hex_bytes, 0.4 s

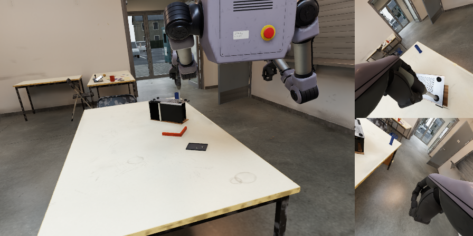R 526 279 1362, 0 100 0, -8 0 100, 0, tips 16 41 108, 21 51 108, 5 44 69, -11 41 61, -27 38 56. L -17 290 1570, -3 100 2, 19 3 -98, 26, tips 15 -19 124, 22 -62 125, 5 -58 125, -12 -43 56, -28 -40 51. Base. Camera 591, -2 33 94, 100 7 0

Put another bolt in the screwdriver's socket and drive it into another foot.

800800800800800800FFF800800800800800800800800800800800800800800800800800800800800800B147FB8618028027B58088007C3807800800800800800800800800800
